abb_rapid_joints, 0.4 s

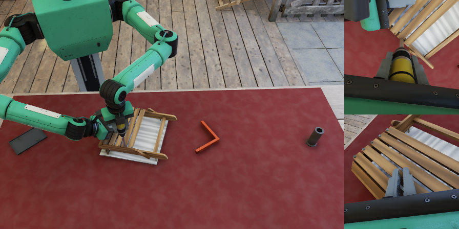R joints 88 31 -108 90 -32 42 -81, 584 13 95, -19 80 -57, 97 23 0, 7. L joints 93 11 -85 67 -90 97 -126, 692 11 214, 0 0 -100, 3 100 0, 34. Torso joints 557. Base. Camera 1401 -94 1136, -58 27 -77, 41 91 1
T_ROB_R: MoveAbsJ [88.2,31.2,-108.5,89.6,-32.4,41.8,-80.7], vmax, fine, tool0;
T_ROB_R: g_MoveTo 7.3;
T_ROB_L: MoveAbsJ [93.1,10.8,-84.5,66.6,-89.7,96.6,-125.6], vmax, fine, tool0;
T_ROB_L: g_MoveTo 33.6;
Set_torso [557.1];
Set_base [0.0,0.0,0.0];

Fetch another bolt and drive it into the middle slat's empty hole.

T_ROB_R: MoveAbsJ [88.1,31.2,-108.8,89.7,-32.6,41.6,-80.6], vmax, fine, tool0;
T_ROB_R: g_MoveTo 8.6;
T_ROB_L: MoveAbsJ [94.2,10.6,-84.1,66.3,-89.1,97.6,-125.7], vmax, fine, tool0;
T_ROB_L: g_MoveTo 0.3;
Set_base [-0.1,-0.1,0.0];
